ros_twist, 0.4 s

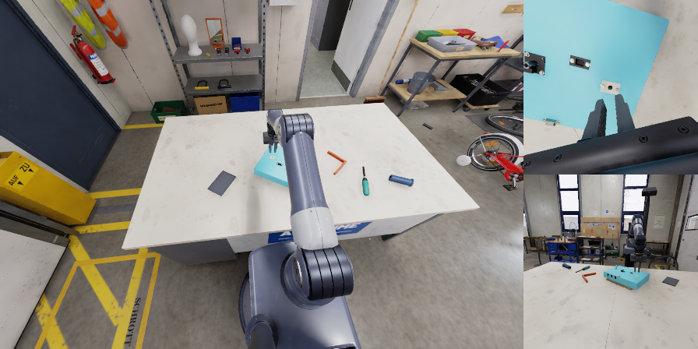R 703 11 116, -1 0 -100, 1 100 0, 16. Base. Head -6 54. Camera 15 145 843, 58 -6 -81, -10 -99 0

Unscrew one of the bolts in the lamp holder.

twist: {linear: {x: -0.002, y: 0.011, z: -0.009}, angular: {x: 0.00, y: 0.00, z: 0.00}}
gripper: {position: 0.016}
cmd_vel: {linear: {x: 0.000, y: -0.001}, angular: {z: 0.000}}
head: {pan: 0.00, tilt: 0.00}
